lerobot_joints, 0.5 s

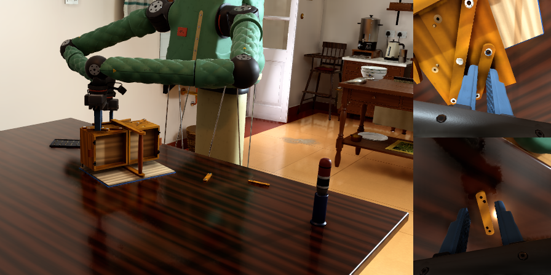R joints 42 62 -78 135 -127 83 -147, 453 -239 47, 0 1 -100, -63 77 1, 34. L joints 71 36 -80 94 74 -89 7, 819 130 175, 1 0 -100, 76 65 0, 13. Torso joints 753. Camera 1955 1449 631, -78 -57 -27, -60 80 5
{"right_j1.pos": 42.5, "right_j2.pos": 61.9, "right_j3.pos": -78.2, "right_j4.pos": 134.8, "right_j5.pos": -127.5, "right_j6.pos": 83.3, "right_j7.pos": -146.6, "right_grip.pos": 31, "left_j1.pos": 71.1, "left_j2.pos": 36.1, "left_j3.pos": -79.9, "left_j4.pos": 94.4, "left_j5.pos": 74.4, "left_j6.pos": -89.4, "left_j7.pos": 7.4, "left_grip.pos": 12, "t1.pos": 753.1}

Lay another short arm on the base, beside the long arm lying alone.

{"right_j1.pos": 42.5, "right_j2.pos": 61.9, "right_j3.pos": -78.2, "right_j4.pos": 134.8, "right_j5.pos": -127.5, "right_j6.pos": 83.3, "right_j7.pos": -146.6, "right_grip.pos": 31, "left_j1.pos": 70.8, "left_j2.pos": 36.1, "left_j3.pos": -80.0, "left_j4.pos": 94.3, "left_j5.pos": 74.1, "left_j6.pos": -89.1, "left_j7.pos": 7.4, "left_grip.pos": 0, "t1.pos": 753.0}
